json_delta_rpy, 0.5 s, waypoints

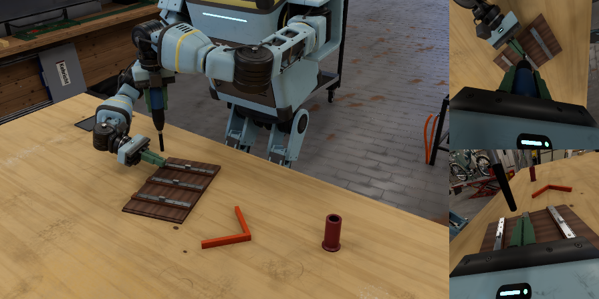R 436 -22 86, -26 94 -24, 96 26 0, 2. L 425 -24 267, -1 0 -100, -82 57 0, 35. Base. Camera 1262 930 836, -66 -56 -50, -63 78 -3

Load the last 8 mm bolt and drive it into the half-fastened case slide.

{"right": {"position": {"x": -5.9, "y": -7.5, "z": 13.7}, "rotation": {"roll": 0.4, "pitch": 0.3, "yaw": -0.5}, "grip": 0.00}, "left": {"position": {"x": -0.1, "y": 0.0, "z": 1.5}, "grip": 0.00}}
